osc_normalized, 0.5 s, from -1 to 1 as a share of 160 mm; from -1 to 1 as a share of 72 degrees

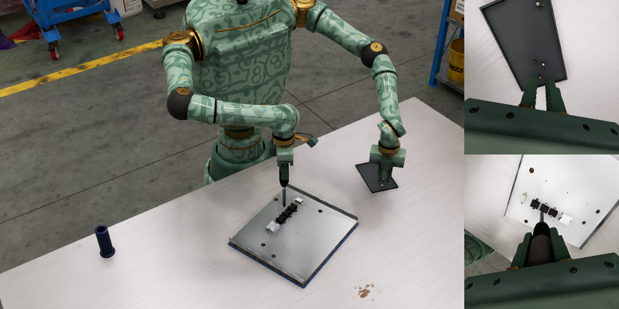R 520 -140 196, 0 2 -100, 86 -52 -1, 29. L 588 223 39, 0 0 -100, 74 67 0, 15. Base. Camera 1606 -896 1380, -68 36 -64, 51 86 -5

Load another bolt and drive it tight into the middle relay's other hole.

[0.000, -0.006, -0.064, -0.003, -0.003, 0.001, 0.99, 0.000, 0.000, 0.000, 0.000, 0.000, 0.000, 0.72, 0.000, 0.000, 0.000]
